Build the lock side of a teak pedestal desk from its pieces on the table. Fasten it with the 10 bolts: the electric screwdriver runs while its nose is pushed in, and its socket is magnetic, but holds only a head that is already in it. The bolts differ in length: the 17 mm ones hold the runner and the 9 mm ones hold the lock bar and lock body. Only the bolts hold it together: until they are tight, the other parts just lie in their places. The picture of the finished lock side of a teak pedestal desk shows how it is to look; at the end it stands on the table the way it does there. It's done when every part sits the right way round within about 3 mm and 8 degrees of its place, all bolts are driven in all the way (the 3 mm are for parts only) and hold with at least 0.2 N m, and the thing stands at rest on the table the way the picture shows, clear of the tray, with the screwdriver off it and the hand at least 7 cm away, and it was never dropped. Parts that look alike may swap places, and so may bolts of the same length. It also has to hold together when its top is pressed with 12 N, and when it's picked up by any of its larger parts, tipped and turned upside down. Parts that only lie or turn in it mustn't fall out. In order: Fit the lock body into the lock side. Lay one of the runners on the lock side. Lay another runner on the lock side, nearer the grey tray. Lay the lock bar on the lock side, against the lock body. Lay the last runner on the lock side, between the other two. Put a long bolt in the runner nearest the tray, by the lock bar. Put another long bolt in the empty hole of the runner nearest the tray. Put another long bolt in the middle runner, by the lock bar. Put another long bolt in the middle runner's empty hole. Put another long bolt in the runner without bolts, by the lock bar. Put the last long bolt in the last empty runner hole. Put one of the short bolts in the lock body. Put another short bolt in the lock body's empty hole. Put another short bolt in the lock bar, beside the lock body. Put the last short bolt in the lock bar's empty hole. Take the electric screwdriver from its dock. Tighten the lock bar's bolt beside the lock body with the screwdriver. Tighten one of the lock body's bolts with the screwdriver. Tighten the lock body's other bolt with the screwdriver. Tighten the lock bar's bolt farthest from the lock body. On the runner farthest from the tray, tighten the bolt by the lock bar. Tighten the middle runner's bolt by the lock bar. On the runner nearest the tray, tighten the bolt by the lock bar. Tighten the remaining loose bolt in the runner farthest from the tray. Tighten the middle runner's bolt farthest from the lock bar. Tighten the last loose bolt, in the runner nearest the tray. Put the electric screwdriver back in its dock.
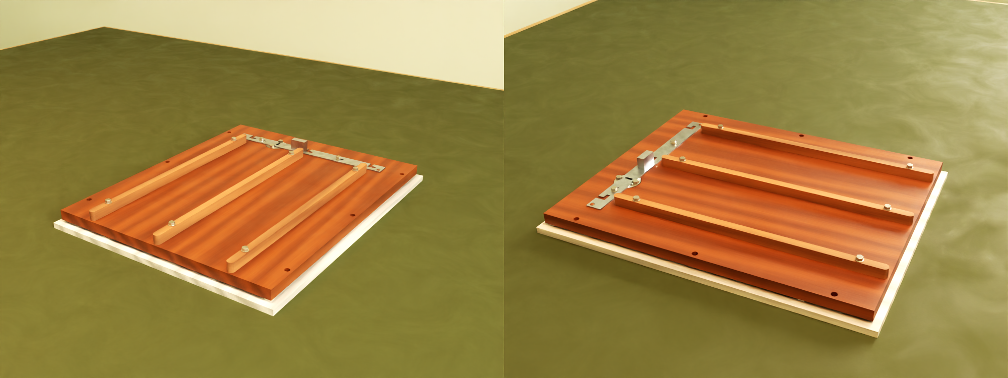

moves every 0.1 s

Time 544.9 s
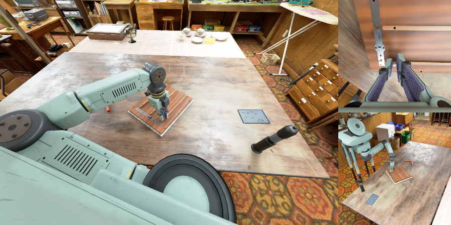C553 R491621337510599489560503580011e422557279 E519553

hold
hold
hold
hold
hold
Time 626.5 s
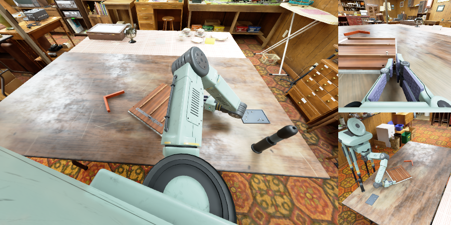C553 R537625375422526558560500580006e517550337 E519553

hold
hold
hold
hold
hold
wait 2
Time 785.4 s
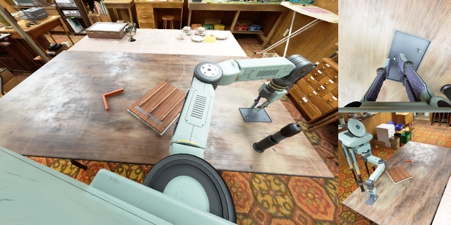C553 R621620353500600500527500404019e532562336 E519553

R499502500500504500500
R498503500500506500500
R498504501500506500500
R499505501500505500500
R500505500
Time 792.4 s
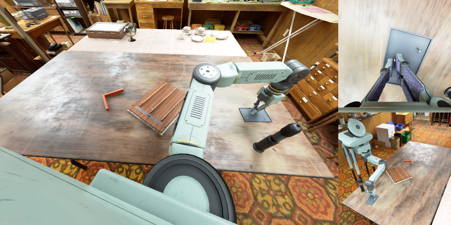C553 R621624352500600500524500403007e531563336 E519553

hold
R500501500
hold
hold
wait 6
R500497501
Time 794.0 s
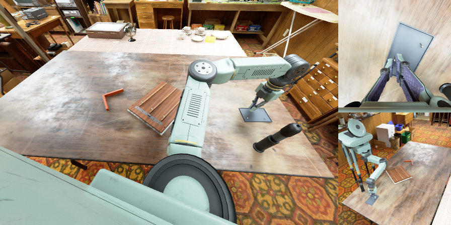C553 R615619353500600500538500407006e526560337 E519553

R461496510500469500500
R459497511499468500500
R459497512499467501500
R461496512499467501500
R461497511500467501500
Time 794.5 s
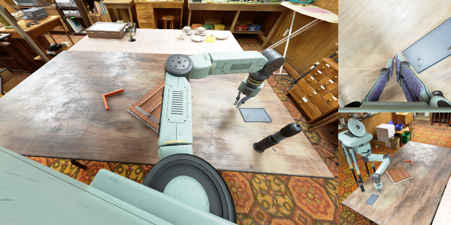C553 R594617359500600500583500444006e505556339 E519553

R459497511500467500500
R460497512500468500500
R459497514499467500500
R460497513499468501500
R460496514499468501500
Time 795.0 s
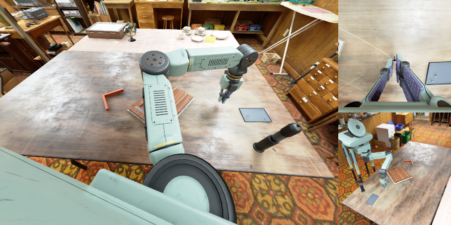C553 R572615365500600500600500501006e486553336 E519553

R459495513500467501500
R459496512500467500500
R460496513500467500500
R460497514500468500500
R460499514500469501500
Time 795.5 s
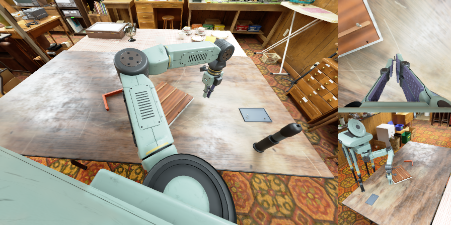C553 R550613372500600500581500558006e470548329 E519553

R464502513499474501500
R471507511500481500500
R480511507500489500500
R488511504
R494507503
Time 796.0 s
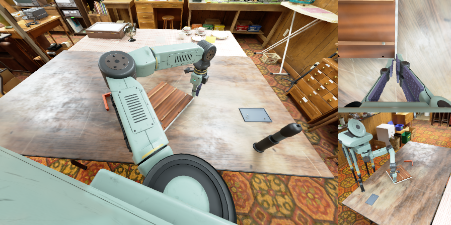C553 R537617376500600500560500580006e463548325 E519553

R497504501
hold
hold
hold
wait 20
R500501500500499500500
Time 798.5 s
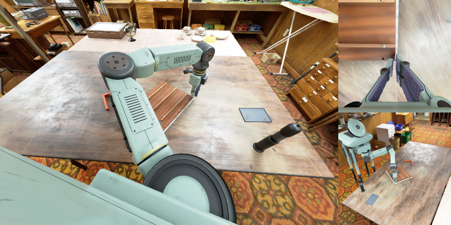C553 R536618376500600500560500580006e462549325 E519553

R501503500500498500500
R501505499500498500500
R501506499500498500500
R500505500
R500504500
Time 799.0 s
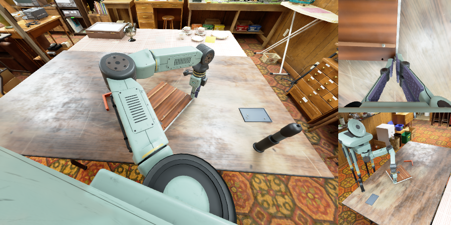C553 R536620376500600500558500582006e462550326 E519553

R500503500
hold
R500502500
hold
R500501500
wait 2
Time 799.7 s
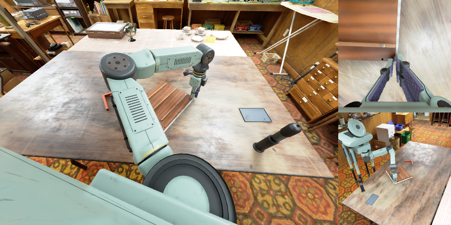C553 R536620376500600500558500582006e462550326 E519553

hold
hold
hold
hold
Re502490498
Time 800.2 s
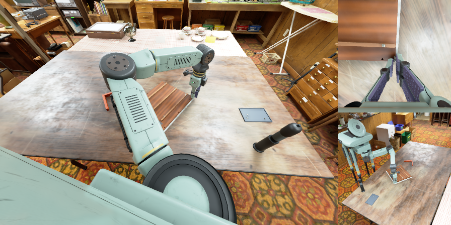C553 R536620376500600500558500582006e462550326 E519553

hold
hold
R500501500500500500506
hold
hold
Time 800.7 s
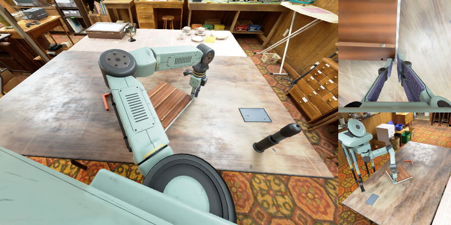C553 R536620376500600500558500582012e463547325 E519553

hold
hold
R500501500502500502500
R500500499504500505500
R500499499506500509500e510494503
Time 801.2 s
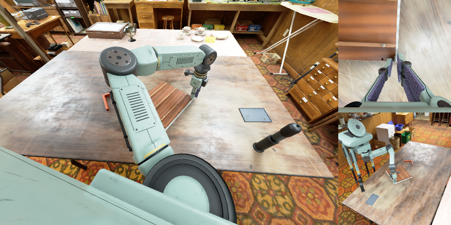C553 R536620376497600503558500582012e464546325 E519553

R501498499508500512500e513498506
R502499500510501514500e515501508
R501500499511501514500e516502509
R500500499510500514500
R501499499511500515500
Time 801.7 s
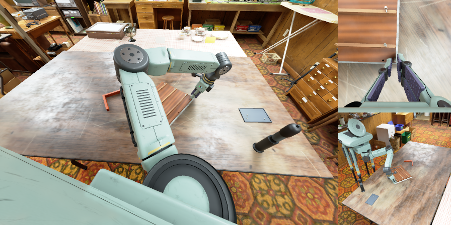C553 R536620376470593521558500581012e472545329 E519553

R501499500511501515500
R501500499511501515500
R500500499510500514500
R501500500510500514500
R501500500511500514500
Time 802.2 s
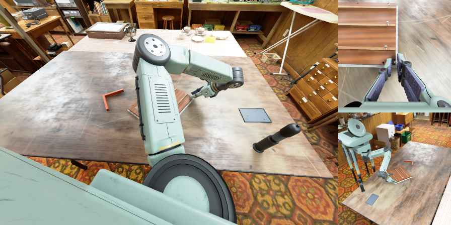C553 R537620376448576538559500581012e486540332 E519553

R501500499511501514500
R500500499511501515500
R500501499511500515500
R501502499510500514500
R501502499511500514500
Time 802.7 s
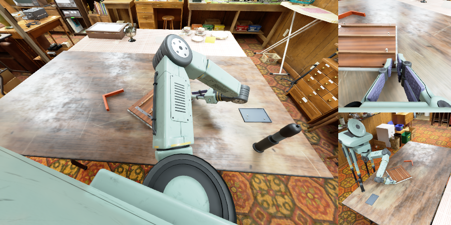C553 R537620375431551551559500580012e501542335 E519553

R501501499511501514500
R500501499511501514500
R500501500509500512500
R500501500507500509500e521506499
R500501500504500506500
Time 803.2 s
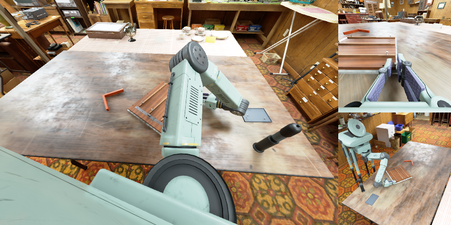C553 R537620375423527558560500580012e515546336 E519553

hold
R500500500
hold
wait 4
R501501500
R501502500
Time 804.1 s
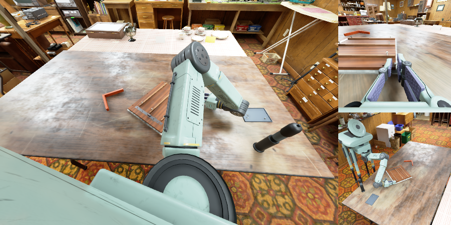C553 R537621375423526558560500580012e516546336 E519553

R500503500
R500503500
R500503500
hold
hold
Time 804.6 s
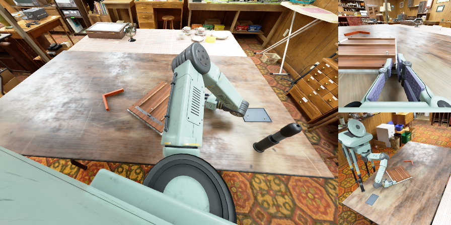C553 R537621375422525558560500580012e517547336 E519553

R500502500
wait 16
R500501500
R500501500500500499488
hold
hold
hold
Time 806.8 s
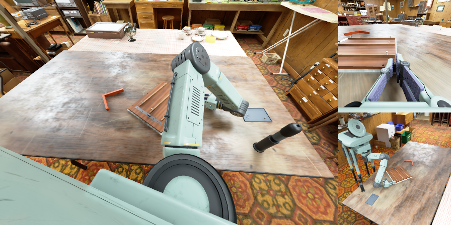C553 R537621375423526558560500580006e516547336 E519553

hold
hold
hold
hold
hold
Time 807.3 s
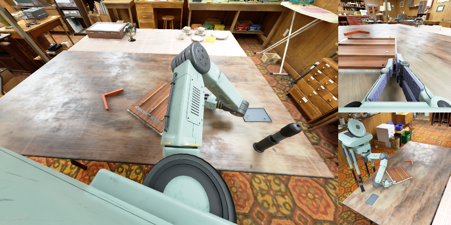C553 R537621375423526558560500580005e516547336 E519553

hold
hold
hold
hold
hold
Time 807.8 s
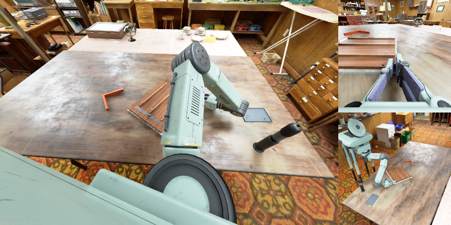C553 R537621375423526558560500580005e516547336 E519553

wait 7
R500500500499500499500
R500498500497500498500
R500495500496500495500
R499491501493500491500
R498488502490500487500
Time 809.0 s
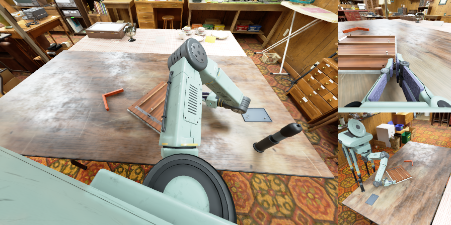C553 R537619375425535556560500580005e512543335 E519553

R497485501489500486500
R496485500489501485500
R490487495489502486500e455484490
R481488489489504486500e442494490
R472492482489507487500e429504487
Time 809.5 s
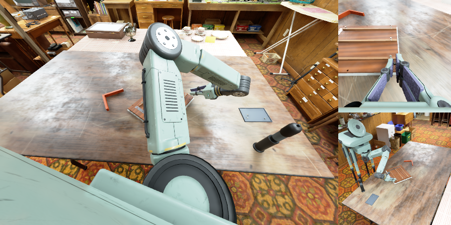C553 R533612373440564548563500578005e489534330 E519553

R467495477489508488500e426508480
R465498475488508489500e426517475
R464499475488509489500
R462501475488509489500
R462501474487509490500
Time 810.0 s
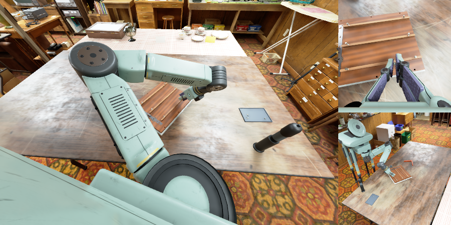C553 R515610360464584541575500566005e452540314 E519553

R464500475487509490500e444517451
R464500476486509490500
R464500476486509491500
R465501477486509491500
R465503476485509492500
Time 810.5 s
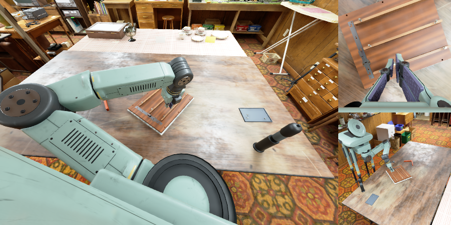C553 R496610347486596524585500553005e427549287 E519553

R466504476485509493500e480512458
R466504477486508493500
R468506479487507494500
R475510484490506496500
R484514489494504499500
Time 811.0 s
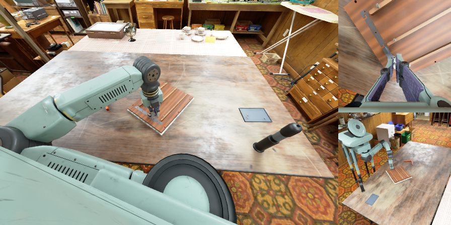C553 R480613336500600502592499540005e419557268 E519553

R491513493497502500500
R495510496
hold
hold
R500500500
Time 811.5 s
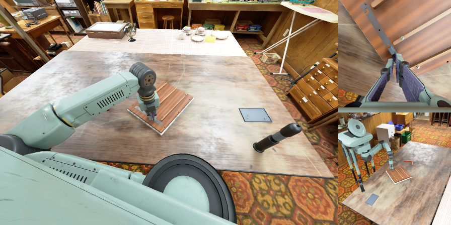C553 R477617334500600500592500538005e418559265 E519553

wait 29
R500501500
R500502500500500499500
R501502499
R500502499
R500503500
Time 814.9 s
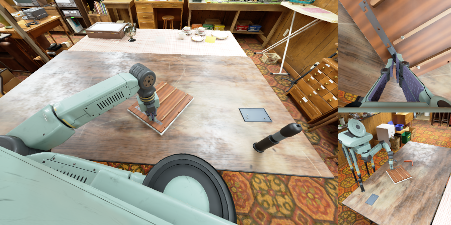C553 R477618333501600500592499538005e418560265 E519553

R500503501
hold
R500501500
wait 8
R500501500
hold
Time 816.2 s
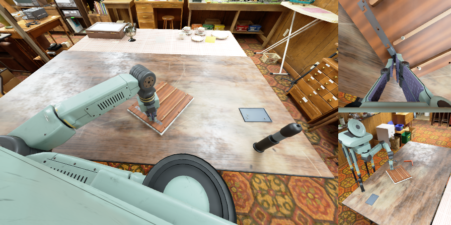C553 R477619334501600500592499539005e418560265 E519553

R500501500
R500501500
hold
R500501500
hold
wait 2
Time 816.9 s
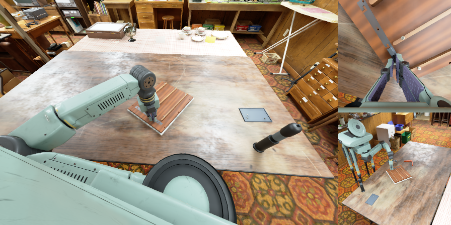C553 R477619334501600500592499538005e418561265 E519553

hold
Re502487498
hold
hold
R500501500500500500514
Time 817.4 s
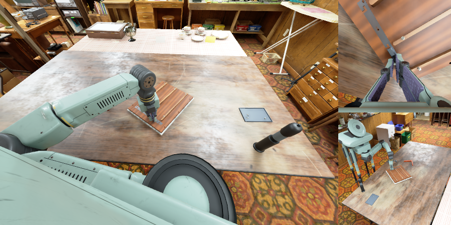C553 R477619334501600500592499538005e418557264 E519553

R500501500500500500505
hold
hold
hold
hold
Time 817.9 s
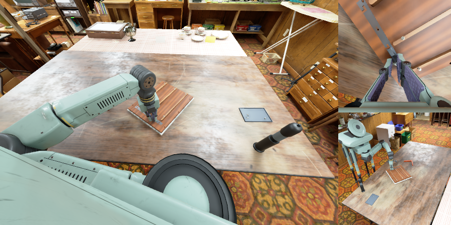C553 R477619334501600500592499538011e418557265 E519553

hold
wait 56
R500499500
R501494500
R503488500500500500509
R510483500500501500500
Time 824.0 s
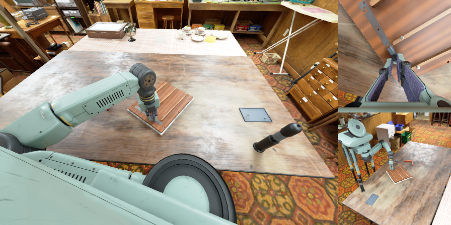C553 R478617334501600500592499538011e419556265 E519553

R520482501500503500500
R533488502500507500500
R542495501500509500500
R549498502500510500500
R549499503500510500500
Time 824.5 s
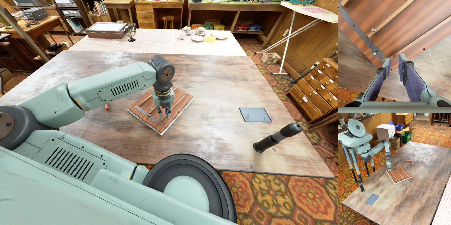C553 R493612334500600500596500529020e424550279 E519553

R550501502500510499500
R551502502500510499500
R550502502500510500500
R551502502500511500500e533498546
R551502502500511499500
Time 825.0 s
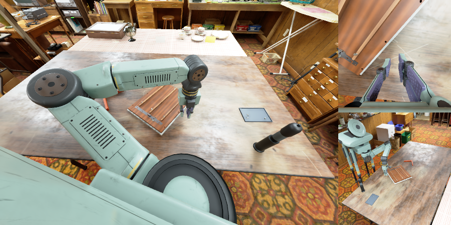C553 R522612336500600500600501508020e438548304 E519553

R552502502500510499500
R551501503500510500500
R551501503500510499500
R551501502500510499500
R550501501501511499500
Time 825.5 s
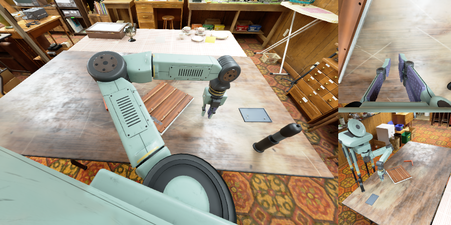C553 R550614338500600499599500489020e461547324 E519553

R549500500501511499500
R548500500500510500500
R549500501500510500500e547506518
R551501501501510499500
R552502501501510499500
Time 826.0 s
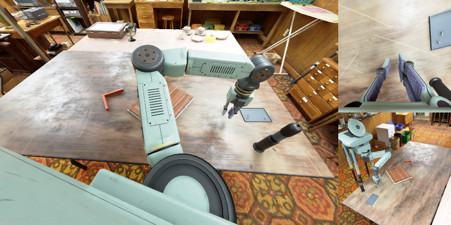C553 R576613338499600499596500470020e486548335 E519553

R552501502500511499500
R552502502500511499500
R552503503501511499500
R552502503501511499500
R551501502501510500500
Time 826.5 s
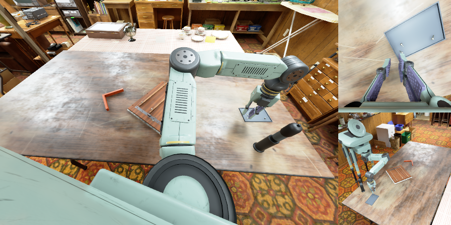C553 R604614340499600499588500452020e514551337 E519553

R552501502501510500500
R550503502501510499500
R544507501500508499500
R537510501500506499500
R524512501501504499500
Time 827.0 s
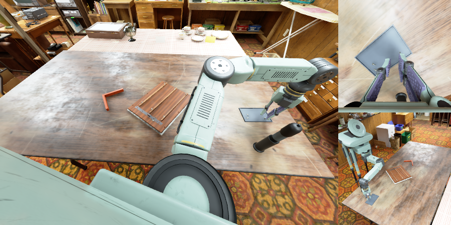C553 R628617340499600499579500439020e539556332 E519553

R513510502
R505505502
hold
hold
hold
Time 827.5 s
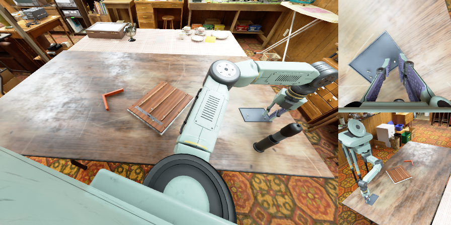C553 R632620341499600500578500438020e542558331 E519553

hold
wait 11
R500500500500500500488
R501502500
R501503500
R501505500
